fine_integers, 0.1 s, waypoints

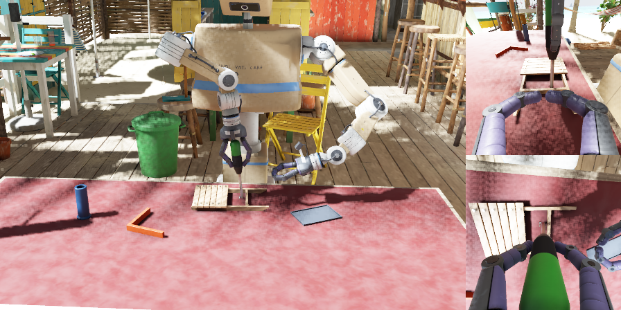R 299 -20 138, 4 14 -99, 0 99 14, 28, tips 0 -22 145, 0 22 146. L 321 101 104, 4 -94 -34, -100 -4 0, 4, tips 0 11 130, 0 -10 130. Base. Camera 1936 49 828, -93 -5 -37, -5 100 0
29919,-2049,13834,57,30949,2203,2804,0,-2233,14534,0,2231,14607,32130,10130,10372,14924,-14380,10481,430,0,1092,13022,0,-999,13048,0,0,0

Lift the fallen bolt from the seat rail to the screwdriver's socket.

29662,-2500,14050,68,30957,2198,1371,0,419,13261,0,-1631,12662,32102,10084,10411,14931,-14381,10474,467,0,1110,13035,0,-1026,13064,4,58,0
